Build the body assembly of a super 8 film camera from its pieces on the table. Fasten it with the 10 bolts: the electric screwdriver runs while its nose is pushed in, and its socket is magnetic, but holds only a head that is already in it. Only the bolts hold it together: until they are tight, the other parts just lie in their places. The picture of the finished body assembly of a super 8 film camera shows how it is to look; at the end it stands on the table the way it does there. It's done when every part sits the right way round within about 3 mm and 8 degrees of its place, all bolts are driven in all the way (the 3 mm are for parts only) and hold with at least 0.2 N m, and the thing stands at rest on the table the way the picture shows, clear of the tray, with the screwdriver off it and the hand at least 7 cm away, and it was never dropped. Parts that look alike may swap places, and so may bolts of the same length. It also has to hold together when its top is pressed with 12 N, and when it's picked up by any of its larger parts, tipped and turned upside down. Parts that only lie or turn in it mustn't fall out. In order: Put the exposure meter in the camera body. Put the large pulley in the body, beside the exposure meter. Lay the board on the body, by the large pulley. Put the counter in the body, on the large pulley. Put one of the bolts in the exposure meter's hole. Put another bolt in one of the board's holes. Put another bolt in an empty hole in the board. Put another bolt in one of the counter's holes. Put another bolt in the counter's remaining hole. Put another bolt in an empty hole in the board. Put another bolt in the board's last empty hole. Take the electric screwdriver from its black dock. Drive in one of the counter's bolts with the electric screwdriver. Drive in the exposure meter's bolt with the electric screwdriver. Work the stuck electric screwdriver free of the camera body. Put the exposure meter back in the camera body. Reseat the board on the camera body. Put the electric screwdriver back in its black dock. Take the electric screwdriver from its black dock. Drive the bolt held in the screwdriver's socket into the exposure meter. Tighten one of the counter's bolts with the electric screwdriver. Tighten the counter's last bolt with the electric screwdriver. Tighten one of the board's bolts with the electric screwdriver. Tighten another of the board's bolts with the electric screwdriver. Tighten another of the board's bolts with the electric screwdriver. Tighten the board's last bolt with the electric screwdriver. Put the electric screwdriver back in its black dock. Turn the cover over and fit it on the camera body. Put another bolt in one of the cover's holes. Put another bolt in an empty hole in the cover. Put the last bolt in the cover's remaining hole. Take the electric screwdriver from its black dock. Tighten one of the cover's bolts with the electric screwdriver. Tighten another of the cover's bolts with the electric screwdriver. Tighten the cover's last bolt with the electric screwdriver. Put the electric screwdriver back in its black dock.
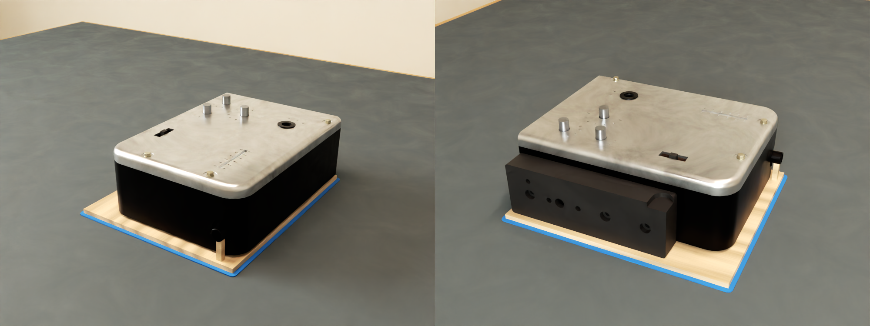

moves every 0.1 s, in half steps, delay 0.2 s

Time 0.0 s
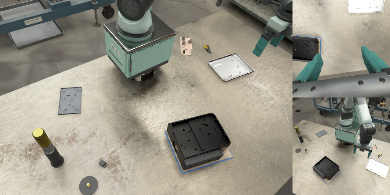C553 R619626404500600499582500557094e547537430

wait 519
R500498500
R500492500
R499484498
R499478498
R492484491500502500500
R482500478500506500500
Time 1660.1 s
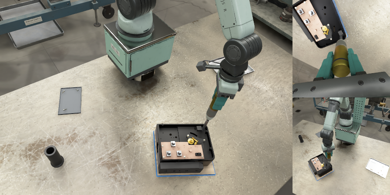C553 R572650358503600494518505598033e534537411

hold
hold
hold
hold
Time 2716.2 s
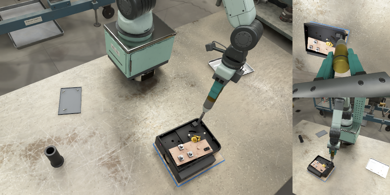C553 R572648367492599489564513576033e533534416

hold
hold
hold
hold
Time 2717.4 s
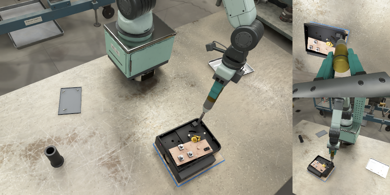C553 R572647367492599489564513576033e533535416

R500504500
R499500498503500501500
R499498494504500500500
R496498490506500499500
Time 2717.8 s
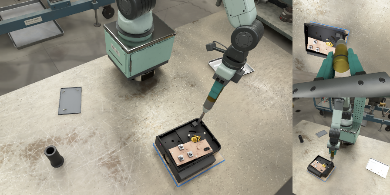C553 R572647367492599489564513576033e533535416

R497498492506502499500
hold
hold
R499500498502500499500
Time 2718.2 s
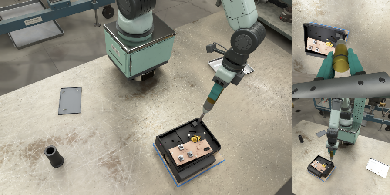C553 R571647365493599493564510576033e532535414

R500500500
hold
hold
hold
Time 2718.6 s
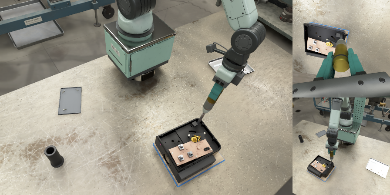C553 R571647365493600493564510576033e532535413

R500502500500500500509
hold
hold
hold
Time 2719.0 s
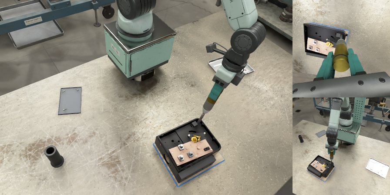C553 R571647365493600493564510576039e532535413

hold
R500500500
hold
hold
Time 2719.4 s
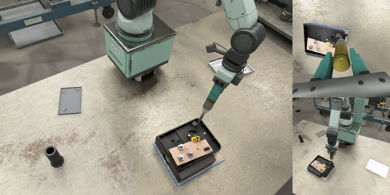C553 R571647365493600493564510576042e532535413

hold
hold
hold
hold
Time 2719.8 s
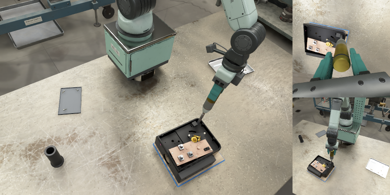C553 R571647365493600493564510576042e532535413

hold
hold
hold
hold
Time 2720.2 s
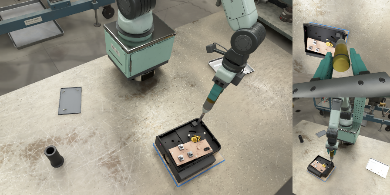C553 R571647365493600493564510576042e532535413

hold
hold
hold
hold
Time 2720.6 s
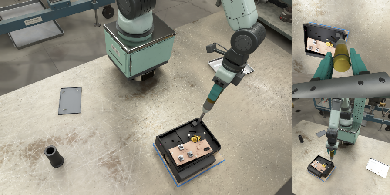C553 R571647365493600493564510576042e532535413

hold
hold
hold
hold
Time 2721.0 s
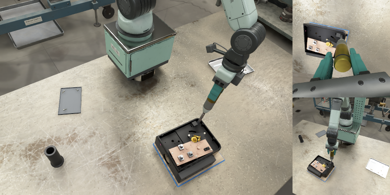C553 R571647365493600493564510576042e532535413

hold
hold
hold
hold
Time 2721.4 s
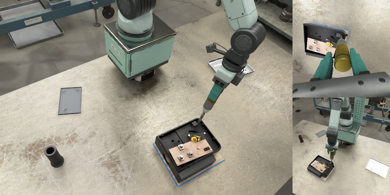C553 R571647365493600493564510576042e532535413

hold
hold
hold
hold
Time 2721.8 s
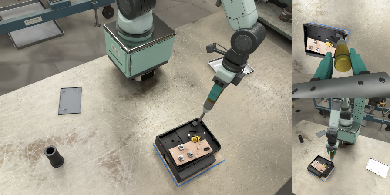C553 R571647365493600493564510576042e532535413

hold
hold
hold
hold
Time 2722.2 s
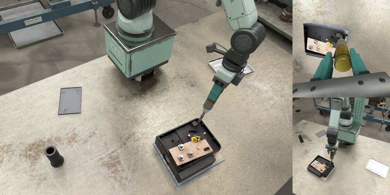C553 R571647365493600493564510576042e532535413

hold
hold
hold
hold
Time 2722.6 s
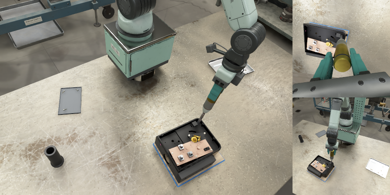C553 R571647365493600493564510576042e532535413

hold
hold
hold
hold
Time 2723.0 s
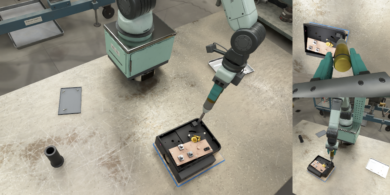C553 R571647365493600493564510576042e532535413

hold
hold
hold
hold
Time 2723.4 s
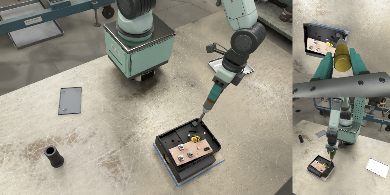C553 R571647365493600493564510576042e532535413

hold
hold
hold
hold
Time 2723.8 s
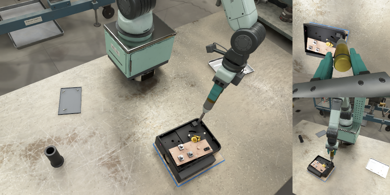C553 R571647365493600493564510576042e532535413

hold
hold
hold
hold
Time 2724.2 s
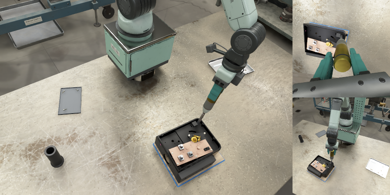C553 R571647365493600493564510576042e532535413

hold
hold
hold
hold
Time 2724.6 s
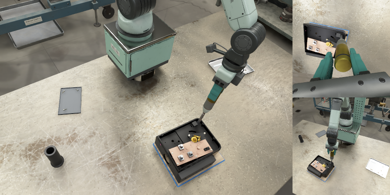C553 R571647365493600493564510576042e532535413

hold
hold
hold
hold
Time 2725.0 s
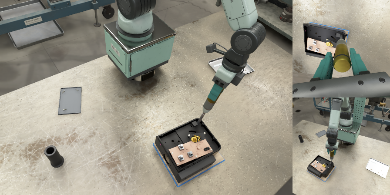C553 R571647365493600493564510576042e532535413

hold
hold
hold
hold
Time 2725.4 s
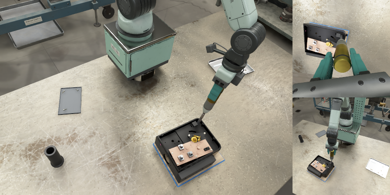C553 R571647365493600493564510576042e532535413

hold
hold
hold
hold
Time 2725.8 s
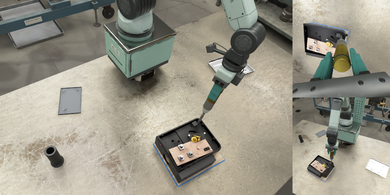C553 R571647365493600493564510576042e532535413

hold
hold
hold
hold
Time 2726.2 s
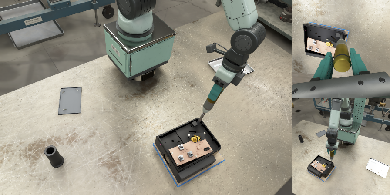C553 R571647365493600493564510576042e532535413

hold
hold
hold
hold
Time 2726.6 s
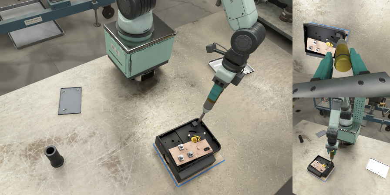C553 R571647365493600493564510576042e532535413

hold
hold
hold
hold
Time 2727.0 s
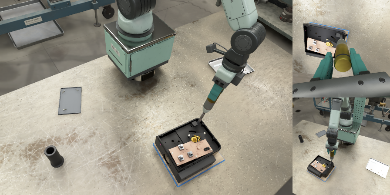C553 R571647365493600493564510576042e532535413

hold
hold
hold
hold
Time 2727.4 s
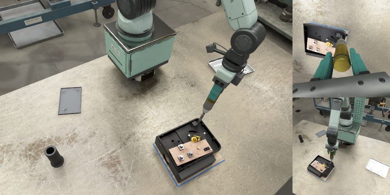C553 R571647365493600493564510576042e532535413

hold
hold
hold
R500502500
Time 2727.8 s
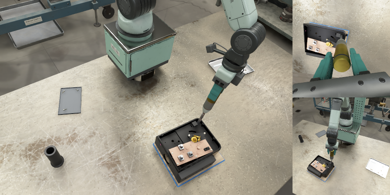C553 R571647365493600493564510576042e532535413

R500506500
R498508501
R498510501
R500510500
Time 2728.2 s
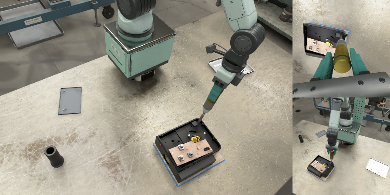C553 R571648365493600493564510576042e533536413

R500508500
R500508500
R499510498
R498510501
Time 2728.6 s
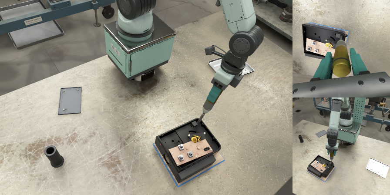C553 R571650365493600493564510576042e533536412

R498508501
R500508500
R500508500
R500508500
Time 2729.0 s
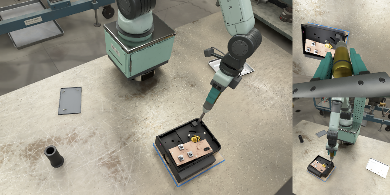C553 R571652365493600493564510576042e534537412

R500508500
R498508501
R498508501
R500510500501498502500
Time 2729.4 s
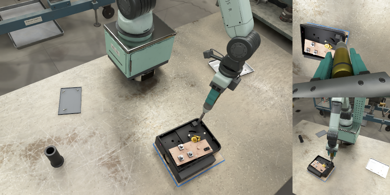C553 R571653365493600493564510576042e535538411

R500510500
R500506500
hold
hold
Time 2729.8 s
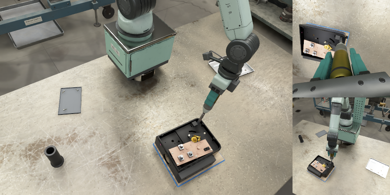C553 R571655365492599494564510577042e536539410

hold
hold
hold
hold
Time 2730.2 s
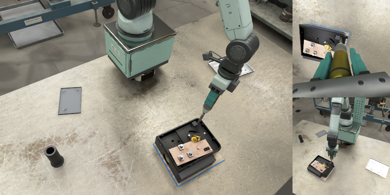C553 R571655365492599494564510577042e536539410

hold
hold
hold
hold
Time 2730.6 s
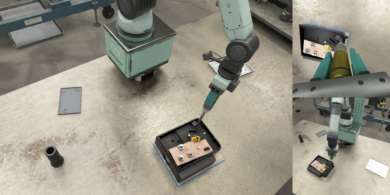C553 R571655365492599494564510577042e536539410

hold
hold
hold
hold
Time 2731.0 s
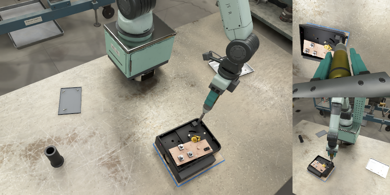C553 R571655365492599494564510577042e536539410

hold
hold
hold
hold
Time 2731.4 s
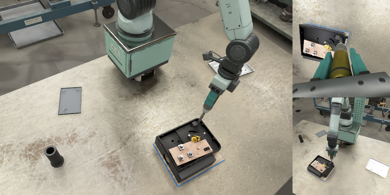C553 R571655365492599494564510577042e536539410

hold
hold
hold
hold
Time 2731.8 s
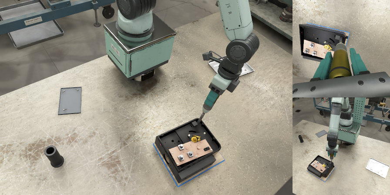C553 R571655365492599494564510577042e536539410

hold
hold
hold
hold
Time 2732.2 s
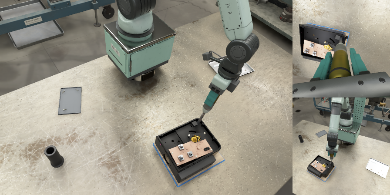C553 R571655365492599494564510577042e536539410

hold
R500500500500500500460
R500502500498500501460
R499502498497500499460
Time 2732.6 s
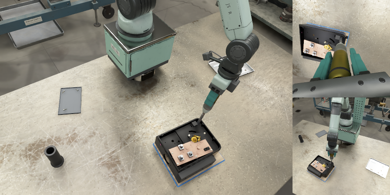C553 R571655365492599494564510577042e536539410

hold
R500500500
R500500500500500500500
R500502500
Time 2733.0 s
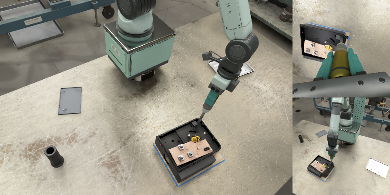C553 R570655365492599493564511576034e536538410

hold
hold
hold
hold
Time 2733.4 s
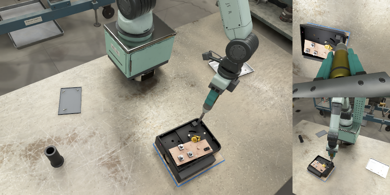C553 R570655365492599492564511576034e536538410

hold
hold
hold
hold
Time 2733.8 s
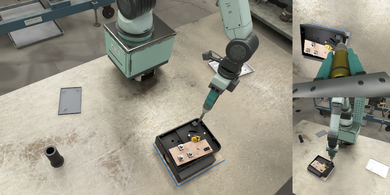C553 R570655365492599493564511576033e536538410

hold
hold
hold
hold
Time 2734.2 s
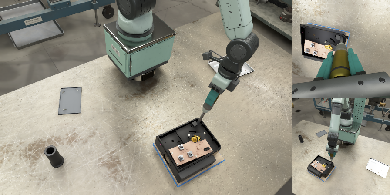C553 R570655365492599493564511576033e536538411

R503500501
hold
hold
hold
